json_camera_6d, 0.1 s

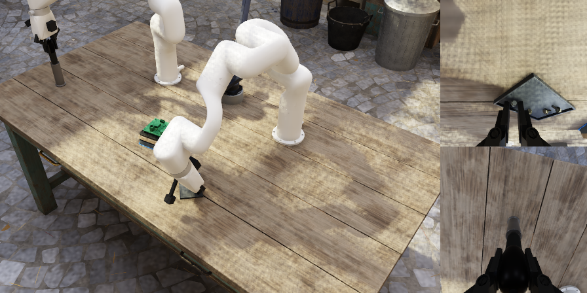R -728 -433 1913, 0 76 66, 49 -57 66, 34. L -82 135 1505, 28 48 83, -76 -43 50, 13. Camera 1878, 0 -76 -65
{"right": {"position": [-0.728, -0.433, 1.913], "rotation": [-0.870, -0.322, 0.373, 0.493, -0.570, 0.657], "gripper": 0.034}, "left": {"position": [-0.082, 0.135, 1.505], "rotation": [-0.592, 0.768, -0.244, -0.756, -0.426, 0.497], "gripper": 0.013}}

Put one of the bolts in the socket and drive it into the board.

{"right": {"position": [-0.728, -0.434, 1.913], "rotation": [-0.870, -0.323, 0.372, 0.493, -0.569, 0.658], "gripper": 0.010}, "left": {"position": [-0.082, 0.135, 1.505], "rotation": [-0.592, 0.768, -0.245, -0.756, -0.425, 0.498], "gripper": 0.007}}
